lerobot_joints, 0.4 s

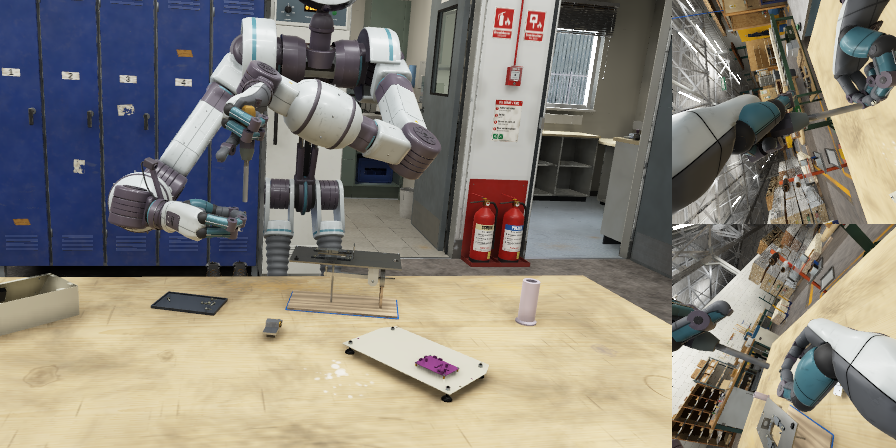R joints 38 32 -6 80 111 -65 18, 741 -247 233, -16 99 -2, 98 15 -15, 0, tips 24 50 133, 28 67 135, 9 54 86. L joints 79 2 -67 95 -8 -83 -8, 792 -210 400, 78 49 -40, -55 83 -6, 0, tips 85 -118 98, 31 -40 86, 8 -44 69. Torso joints 519. Base. Camera 1966 -312 532, -95 20 -24, 19 98 6
{"right_j1.pos": 37.8, "right_j2.pos": 31.6, "right_j3.pos": -5.6, "right_j4.pos": 79.6, "right_j5.pos": 110.9, "right_j6.pos": -64.5, "right_j7.pos": 18.5, "right_grip.pos": 0, "right_thumb_x.pos": 24.0, "right_thumb_y.pos": 50.4, "right_thumb_z.pos": 133.0, "right_index_x.pos": 27.6, "right_index_y.pos": 66.8, "right_index_z.pos": 135.1, "right_middle_x.pos": 8.9, "right_middle_y.pos": 54.4, "right_middle_z.pos": 85.9, "left_j1.pos": 79.1, "left_j2.pos": 1.6, "left_j3.pos": -66.9, "left_j4.pos": 94.7, "left_j5.pos": -7.8, "left_j6.pos": -82.8, "left_j7.pos": -7.6, "left_grip.pos": 0, "left_thumb_x.pos": 84.9, "left_thumb_y.pos": -117.6, "left_thumb_z.pos": 97.8, "left_index_x.pos": 30.7, "left_index_y.pos": -40.5, "left_index_z.pos": 85.6, "left_middle_x.pos": 7.6, "left_middle_y.pos": -44.0, "left_middle_z.pos": 69.1, "t1.pos": 518.6, "forward.pos": 0.0, "left.pos": 0.0, "turn_left.pos": 0.0}

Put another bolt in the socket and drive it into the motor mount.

{"right_j1.pos": 37.7, "right_j2.pos": 31.6, "right_j3.pos": -5.6, "right_j4.pos": 79.6, "right_j5.pos": 110.9, "right_j6.pos": -64.5, "right_j7.pos": 18.5, "right_grip.pos": 0, "right_thumb_x.pos": 23.8, "right_thumb_y.pos": 51.3, "right_thumb_z.pos": 132.8, "right_index_x.pos": 27.7, "right_index_y.pos": 65.5, "right_index_z.pos": 134.3, "right_middle_x.pos": 8.9, "right_middle_y.pos": 54.4, "right_middle_z.pos": 86.0, "left_j1.pos": 79.0, "left_j2.pos": 1.5, "left_j3.pos": -66.8, "left_j4.pos": 94.7, "left_j5.pos": -7.6, "left_j6.pos": -82.9, "left_j7.pos": -7.5, "left_grip.pos": 0, "left_thumb_x.pos": 83.5, "left_thumb_y.pos": -118.0, "left_thumb_z.pos": 98.4, "left_index_x.pos": 31.2, "left_index_y.pos": -41.4, "left_index_z.pos": 79.5, "left_middle_x.pos": 7.4, "left_middle_y.pos": -48.5, "left_middle_z.pos": 68.5, "t1.pos": 518.7, "forward.pos": 0.0, "left.pos": 0.0, "turn_left.pos": 0.0}
